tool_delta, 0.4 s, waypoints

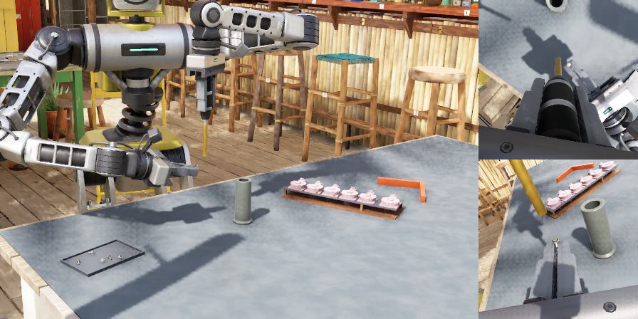R -102 457 1428, 82 24 52, 50 14 -85, 2. L -71 300 1449, 0 100 0, -39 0 -92, 30. Base. Camera 589, 1 29 96, 100 -2 0

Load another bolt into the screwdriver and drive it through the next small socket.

R506496520501507483499 L500500499500500500470 B500500500
